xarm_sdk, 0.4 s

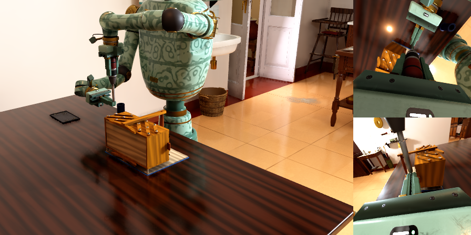R 444 57 169, -9 99 -12, 100 9 1, 2. L 443 66 314, 0 1 -100, -97 -26 0, 35. Base. Camera 1432 1478 757, -65 -67 -36, -72 70 1
right.set_servo_cartesian([444.2, 56.9, 169.0, 177.3, -83.0, 98.0])
right.set_gripper_position(13)
left.set_servo_cartesian([443.0, 66.0, 314.3, -179.8, 0.3, -75.1])
left.set_gripper_position(273)
base.move(0.0, 0.0, 0.0)

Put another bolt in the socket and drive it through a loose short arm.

right.set_servo_cartesian([443.5, 56.6, 175.0, 177.0, -83.0, 98.4])
right.set_gripper_position(0)
left.set_servo_cartesian([442.7, 65.8, 315.2, -179.9, 0.3, -75.1])
left.set_gripper_position(197)
